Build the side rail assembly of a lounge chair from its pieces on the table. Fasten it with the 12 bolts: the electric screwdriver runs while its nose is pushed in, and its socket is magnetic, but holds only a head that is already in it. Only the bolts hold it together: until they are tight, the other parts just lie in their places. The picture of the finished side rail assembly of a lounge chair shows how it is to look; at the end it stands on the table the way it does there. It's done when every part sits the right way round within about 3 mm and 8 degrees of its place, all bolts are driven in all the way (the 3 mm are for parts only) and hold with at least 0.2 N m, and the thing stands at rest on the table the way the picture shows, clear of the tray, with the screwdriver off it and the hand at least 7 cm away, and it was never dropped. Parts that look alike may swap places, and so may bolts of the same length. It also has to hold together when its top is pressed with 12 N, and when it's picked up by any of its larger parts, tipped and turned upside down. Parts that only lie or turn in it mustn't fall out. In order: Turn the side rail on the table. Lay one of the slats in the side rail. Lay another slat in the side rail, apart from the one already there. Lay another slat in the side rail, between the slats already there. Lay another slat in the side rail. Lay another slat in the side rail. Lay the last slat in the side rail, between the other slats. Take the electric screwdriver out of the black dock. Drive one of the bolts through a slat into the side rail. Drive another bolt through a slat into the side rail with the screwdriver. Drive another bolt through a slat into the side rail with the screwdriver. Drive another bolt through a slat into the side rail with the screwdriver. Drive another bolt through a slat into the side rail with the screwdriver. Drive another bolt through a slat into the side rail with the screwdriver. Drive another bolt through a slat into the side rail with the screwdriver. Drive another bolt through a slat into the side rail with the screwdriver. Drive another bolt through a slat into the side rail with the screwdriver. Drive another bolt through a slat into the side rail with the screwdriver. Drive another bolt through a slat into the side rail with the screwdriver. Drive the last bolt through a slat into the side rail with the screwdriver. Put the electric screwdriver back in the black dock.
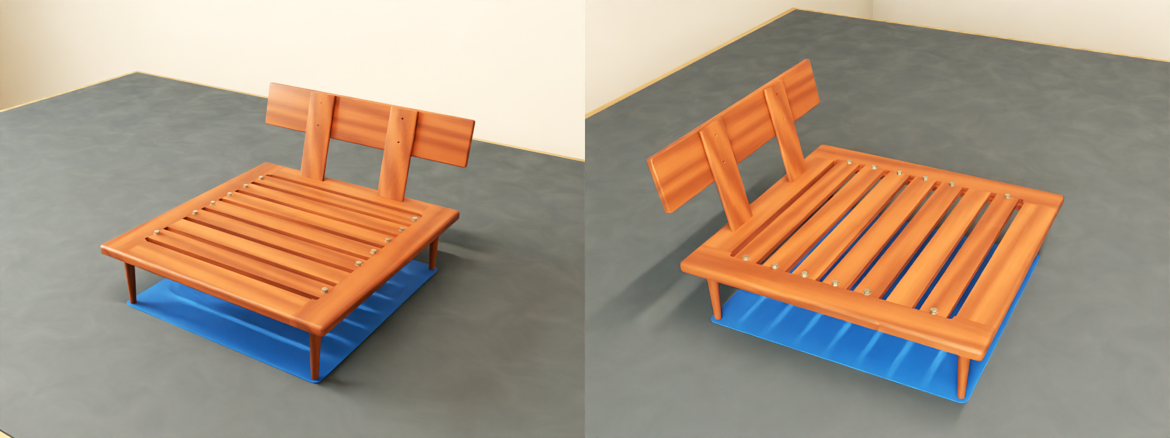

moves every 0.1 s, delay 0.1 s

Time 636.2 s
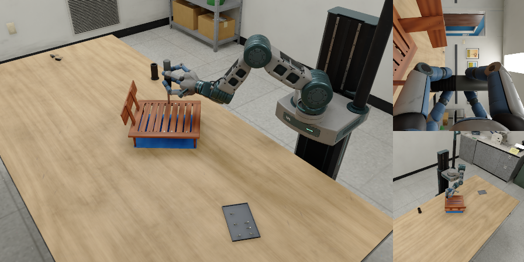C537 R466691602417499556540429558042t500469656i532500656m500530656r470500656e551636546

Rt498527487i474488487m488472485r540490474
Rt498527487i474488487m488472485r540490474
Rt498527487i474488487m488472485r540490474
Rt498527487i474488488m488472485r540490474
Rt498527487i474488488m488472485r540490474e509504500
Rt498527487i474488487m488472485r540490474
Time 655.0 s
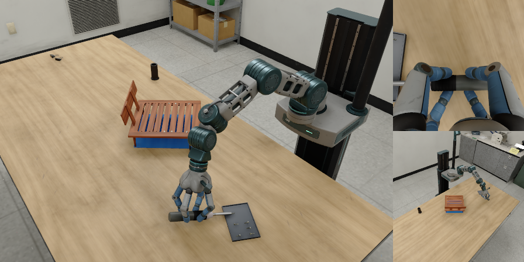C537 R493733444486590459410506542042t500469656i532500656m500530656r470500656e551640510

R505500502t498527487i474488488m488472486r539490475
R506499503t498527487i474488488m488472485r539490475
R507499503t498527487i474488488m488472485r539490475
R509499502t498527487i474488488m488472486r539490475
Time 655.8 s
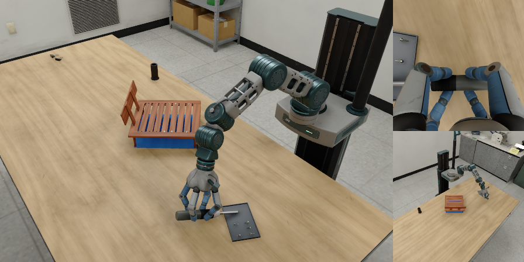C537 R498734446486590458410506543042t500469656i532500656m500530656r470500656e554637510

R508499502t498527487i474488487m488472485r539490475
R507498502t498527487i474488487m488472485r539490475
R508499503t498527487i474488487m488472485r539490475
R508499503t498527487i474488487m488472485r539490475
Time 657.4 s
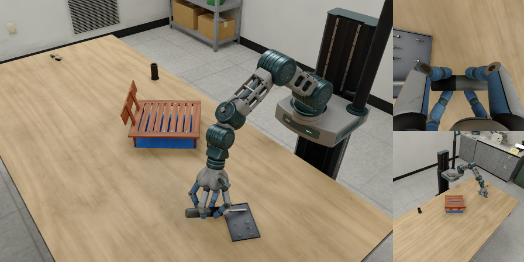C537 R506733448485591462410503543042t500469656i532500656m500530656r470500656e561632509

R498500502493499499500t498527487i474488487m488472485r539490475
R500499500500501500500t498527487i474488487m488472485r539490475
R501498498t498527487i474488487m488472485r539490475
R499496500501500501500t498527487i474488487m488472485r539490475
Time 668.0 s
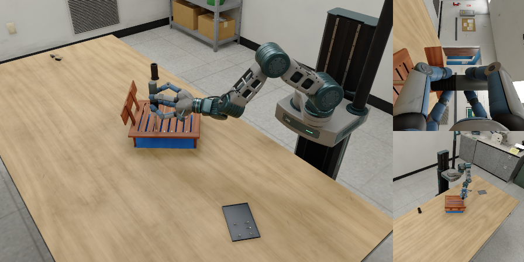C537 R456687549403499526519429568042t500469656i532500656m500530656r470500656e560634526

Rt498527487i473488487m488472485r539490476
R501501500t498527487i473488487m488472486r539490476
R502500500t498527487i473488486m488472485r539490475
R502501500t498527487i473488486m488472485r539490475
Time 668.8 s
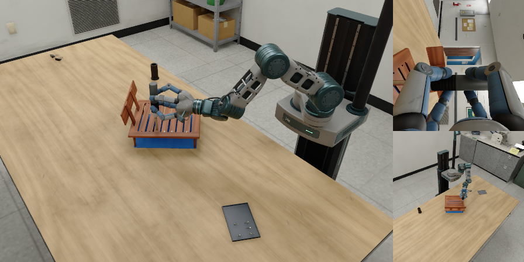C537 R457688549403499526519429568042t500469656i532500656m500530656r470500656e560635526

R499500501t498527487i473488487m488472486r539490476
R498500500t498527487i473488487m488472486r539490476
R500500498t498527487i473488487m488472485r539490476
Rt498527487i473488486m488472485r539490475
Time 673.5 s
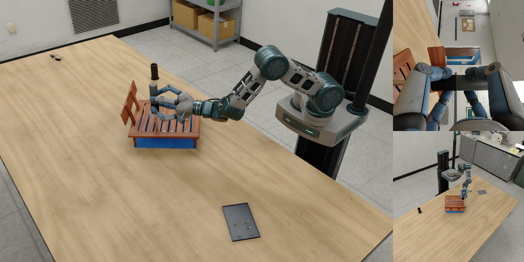C537 R456689549403499526519429568042t500469656i532500656m500530656r470500656e560636526

Rt498527487i473488486m488472485r539490475
Rt498527487i473488486m488472485r539490475
R500504500t498527487i473488486m488472485r539490475
Rt498527487i473488486m488472485r539490475
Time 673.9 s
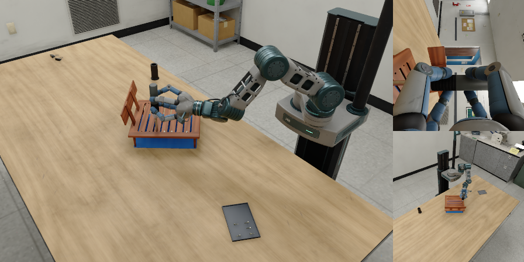C537 R456689549403499526519429568042t500469656i532500656m500530656r470500656e560636526

R500505500t498527487i473488486m488472485r539490475
Rt498527487i473488486m488472485r539490475
Rt498527487i473488486m488472485r539490475
Rt498527487i473488486m488472485r539490475
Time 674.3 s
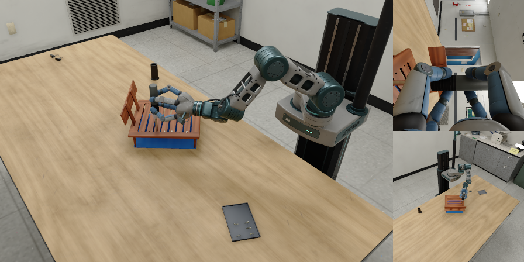C537 R456690548403498526519429568042t500469656i532500656m500530656r470500656e560637526

Rt498527487i473488486m488472485r539490475
R500505500t498527487i473488486m488472485r539490475
Rt498527487i473488486m488472485r539490475
Rt498527487i473488486m488472485r539490475
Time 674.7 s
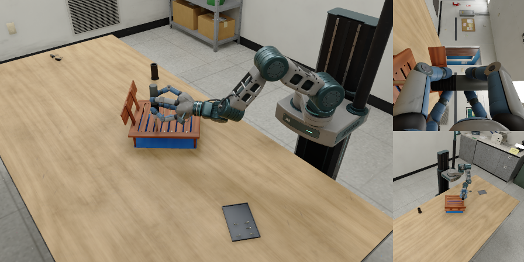C537 R456690548403498526519429568042t500469656i532500656m500530656r470500656e559637525

Rt498527487i473488486m488472485r539490475
Rt498527487i473488486m488472485r539490475
R500505500t498527487i473488486m488472485r539490475
Rt498527487i473488486m488472485r539490475
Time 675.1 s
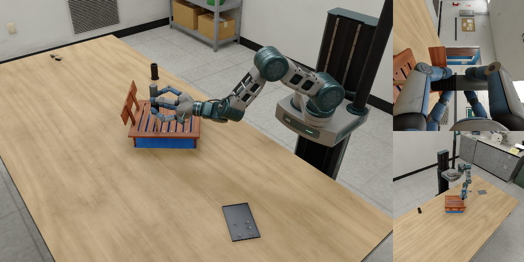C537 R456690548403498526519429568042t500469656i532500656m500530656r470500656e559637525

Rt498527487i473488486m488472485r539490475
Rt498527487i473488486m488472485r539490475
Rt498527487i473488486m488472485r539490475
Rt498527487i473488486m488472485r539490475
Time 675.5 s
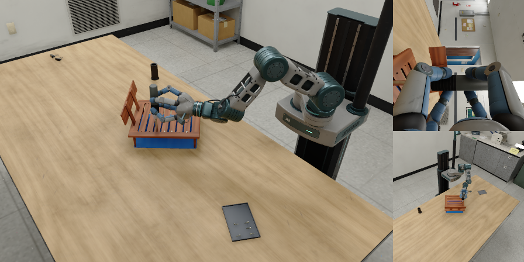C537 R456690548403498526519429568042t500469656i532500656m500530656r470500656e559637525

R500505500t498527487i473488486m488472485r539490475
Rt498527487i473488486m488472485r539490475
Rt498527487i473488486m488472485r539490475
Rt498527487i473488486m488472485r539490475
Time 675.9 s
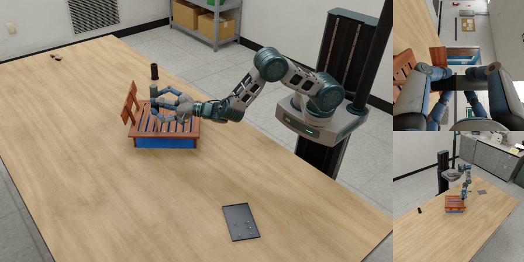C537 R456690548403498526519429568042t500469656i532500656m500530656r470500656e559637525

Rt498527487i473488486m488472485r539490475
Rt498527487i473488486m488472485r539490475
R500505500t498527487i473488486m488472485r539490475
Rt498527487i473488486m488472485r539490475
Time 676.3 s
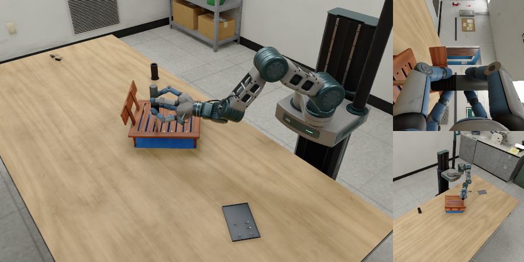C537 R456691548403498526519429568042t500469656i532500656m500530656r470500656e559638525

Rt498527487i473488486m488472485r539490475
Rt498527487i473488486m488472485r539490475
Rt498526487i474488487m488472485r539490475
Rt498526487i473488487m488472485r539490475
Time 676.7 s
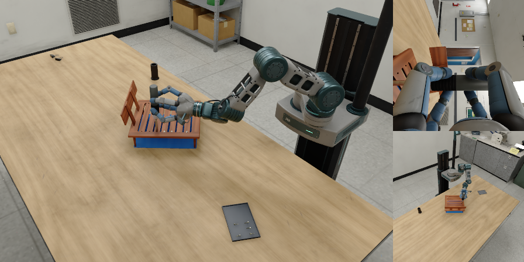C537 R457691549403498526519429568042t500469656i532500655m500530656r470500656e559638526

Rt498526487i473488487m488472485r539490475
Rt498526487i473488487m488472485r539490475
Rt498526487i473488487m488472485r539490475
Rt498526487i473488487m488472485r539490475
Rt498526487i473488487m488472485r539490475
Rt498526487i473488487m488472485r539490475
Rt498526487i473488487m488472485r539490475
Rt498526487i473488487m488472485r539490475
Rt498526487i473488487m488472485r539490475
Rt498526487i473488487m488472485r539490475
Rt498526487i473488487m488472485r539490475
Rt498526487i473488487m488472485r539490475
Rt498526487i473488487m488472485r539490475
Rt498526487i473488487m488472485r539490475
R499503500t498526487i473488487m488472485r539490475
R499501500t498526487i473488487m488472485r539490475
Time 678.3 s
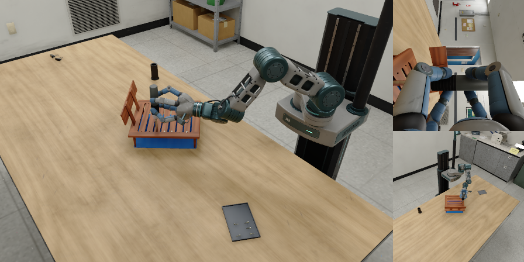C537 R456690548403498526519429568042t500469656i532500655m500530656r470500656e559638525

R499499500t498526487i473488487m488472485r539490475
R500498500t498526487i473488487m488472485r539490475
R500498500t498526487i474488487m488472485r539490475
R501497500t498526487i474488487m488472485r539490475
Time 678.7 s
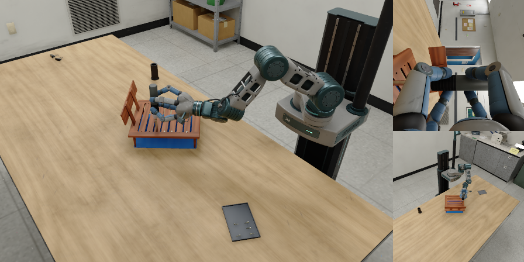C537 R456690549403499526519429568042t500469656i532500655m500530656r470500656e560636526

R501494500t498526487i474488487m488472485r539490475
R501491500t498527487i474488487m488472485r539490475
R501489500t498527487i474488487m488472485r539490475
R501491500t498527487i474488487m488472485r539490475
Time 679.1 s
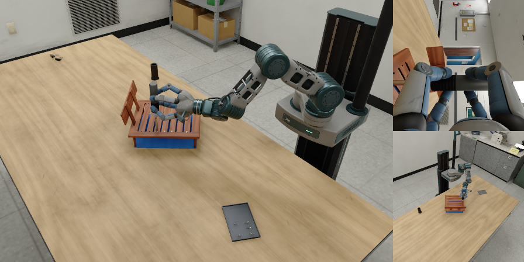C537 R457687549403499526519429568042t500469656i532500655m500530656r470500656e561634526

R500494500t498526487i474488487m488472485r539490475
Rt498526487i474488487m488472485r539490475
Rt498526487i474488487m488472485r539490475
Rt498527487i474488487m488472485r539490475
Rt498527487i474488487m488472485r539490475
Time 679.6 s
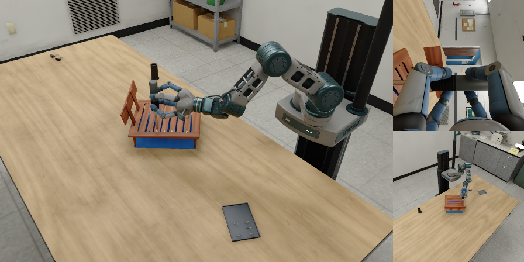C537 R457686548403499526519429568042t500469656i532500655m500530656r470500656e561633526

Rt498526487i474488487m488472485r539490475
Rt498526487i474488487m488472485r539490475
Rt498526487i474488487m488472485r539490475
Rt498526488i474488488m488472485r539490475
Rt498526488i474488488m488472485r539490475
Rt498527488i474488488m488472485r539490475
Rt498527487i474488487m488472485r539490475
Rt498527487i474488487m488472485r539490475
Rt498527487i474488487m488472485r539490475
Rt498527487i474488487m488472485r539490475
Rt498527487i474488487m488472485r539490475
Rt498527487i474488487m488472485r539490475
Rt498527487i474488487m488472485r539490475
Rt498527487i474488488m488472485r539490475
Rt498527487i474488488m488472485r539490475
Rt498527487i474488488m488472485r539490475
Rt498527487i474488488m488472485r539490475
Rt498527487i474488488m488472485r539490475
Rt498527487i474488488m488472485r539490475
Rt498527487i474488488m488472485r539490475
Rt498527487i474488488m488472485r539490475
Rt498527487i474488488m488472485r539490475
Rt498527487i474488488m488472485r539490475
Rt498527487i474488488m488472485r539490475
Rt498527487i474488488m488472485r539490475
Rt498527487i474488488m488472485r539490475
Rt498527487i474488488m488472485r539490475
Rt498527487i474488488m488472485r539490475
Rt498527487i474488488m488472485r539490475
Rt498527487i474488488m488472485r539490475
Rt498527487i474488488m488472485r539490475
Rt498527487i474488488m488472485r539490475
Rt498527487i474488488m488472485r539490475
Rt498527487i474488488m488472485r539490475
Rt498527487i474488488m488472485r539490475
Rt498527487i474488488m488472485r539490475
Rt498527487i474488488m488472485r539490475
Rt498527487i474488488m488472485r539490475
Rt498527487i474488488m488472485r539490475
Rt498527487i474488488m488472485r539490475
Rt498527487i474488488m488472485r539490475
Rt498527487i474488488m488472485r539490475
Rt498527487i474488488m488472485r539490475
Rt498527487i474488488m488472485r539490475
Rt498527487i474488488m488472485r539490475
Rt498527487i474488488m488472485r539490475
Rt498527487i474488488m488472485r539490475
Rt498527487i474488488m488472485r539490475
Rt498527487i474488488m488472485r539490475
Rt498527487i474488488m488472485r539490475
Rt498527487i474488488m488472485r539490475
Rt498527487i474488488m488472485r539490475
Rt498527487i474488488m488472485r539490475
Rt498527487i474488488m488472485r539490475
Rt498527487i474488488m488472485r539490475
Rt498527487i474488488m488472485r539490475
Rt498527487i474488488m488472485r539490475
Rt498527487i474488488m488472485r539490475
Rt498527487i474488488m488472485r539490475
Rt498527487i474488488m488472485r539490475
Rt498527487i474488488m488472485r539490475
Rt498527487i474488488m488472485r539490475
Rt498527487i474488488m488472485r539490475
Rt498527487i474488488m488472485r539490475
Rt498527487i474488488m488472485r539490475
Rt498527487i474488488m488472485r539490474
Rt498527487i474488488m488472485r539490474
Rt498527487i474488488m488472485r539490475
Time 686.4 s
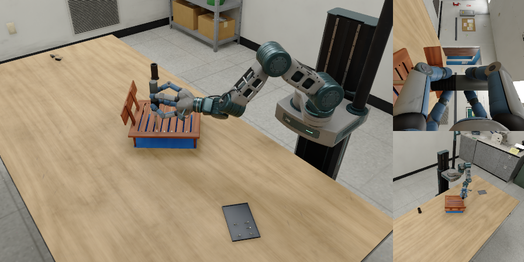C537 R457686548403499526519429568042t500469656i532500656m500530656r470500656e561633526

Rt498527487i474488488m488472485r539490475
Rt498527487i474488488m488472485r539490475
Rt498527487i474488488m488472485r539490475
Rt498527487i474488488m488472485r539490475
Rt498527487i474488488m488472485r539490475
Rt498527487i474488488m488472485r539490475
Rt498527487i474488488m488472485r539490475
Rt498527487i474488488m488472485r539490475
Rt498527487i474488488m488472485r539490475
Rt498527487i474488488m488472485r539490475
R500494498500500499500t498527487i474488488m488472485r539490475
R499487494501500498500t498527487i474488488m488472485r539490475
R499482484504498493500t498527487i474488488m488472485r539490475
R499484471508496486500t498527487i474488488m488472485r539490475
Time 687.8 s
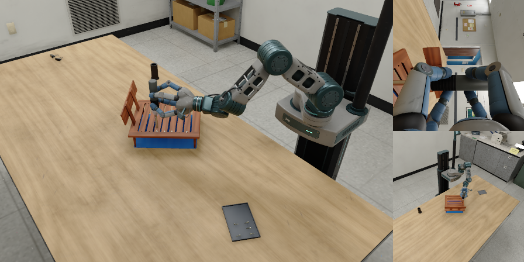C537 R456683547403500526518428567042t500469656i532500656m500530656r470500656e563631526

R501490459512493481500t498527487i474488488m488472485r539490475
R505500452513491479500t498527487i474488488m488472485r539490475
R508513451513489480500t498527487i474488488m488472485r539490475
R511523454512488482500t498527487i474488488m488472485r539490475e510497492
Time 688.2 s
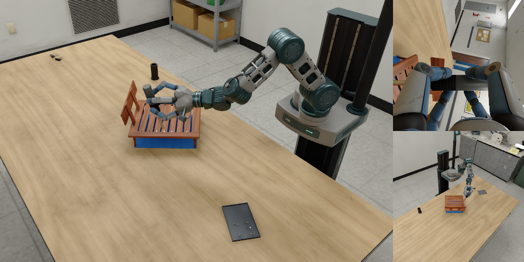C537 R457681532404521519493418556042t500469656i532500656m500530656r470500656e571620525

R513528456512487483500t498527487i474488488m488472485r539490475
R515527455511486484500t498527487i474488488m488472485r539490475
R517526455511485485500t498527487i474488488m488472485r539490475
R520527457511484486500t498527487i474488488m488472485r539490475
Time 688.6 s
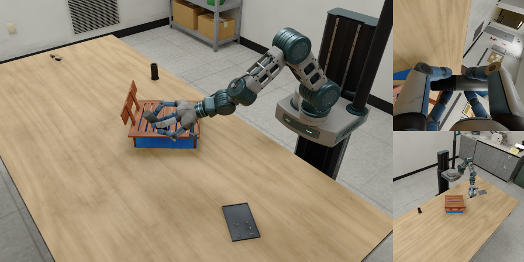C537 R463694510411545506460415534042t500469656i532500656m500530656r470500656e574619520

R523525458511483487500t498527487i474488488m488472485r539490475
R525522458511482487500t498527487i474488488m488472485r539490475
R526520458511481488500t498527487i474488488m488472485r539490475
R528519457511480488500t498527487i474488488m488472485r539490475
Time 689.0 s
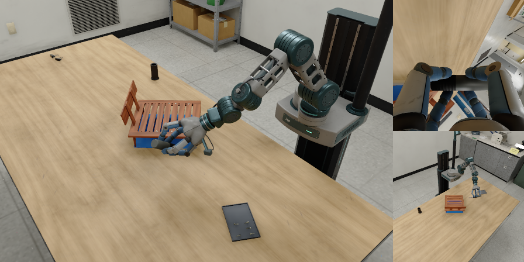C537 R473705491421561494439421508042t500469656i532500656m500530656r470500656e575619517

R530519459510479489500t498527487i474488488m488472485r539490475
R532519461510479489500t498527487i474488488m488472485r539490475
R535519464510478490500t498527487i474488488m488472485r539490475
R537517465510476490500t498527487i474488488m488472485r539490475
